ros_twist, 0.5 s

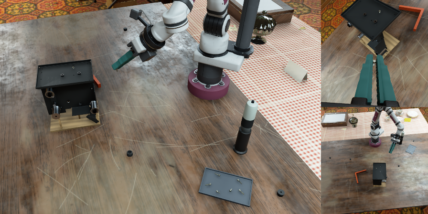R 362 -195 270, 10 -70 -70, -94 17 -30, 6. Camera 1024 250 795, -68 -31 -66, -42 91 1

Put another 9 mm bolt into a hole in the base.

twist: {linear: {x: 0.009, y: -0.224, z: -0.029}, angular: {x: -0.64, y: 0.40, z: 0.40}}
gripper: {position: 0.000}
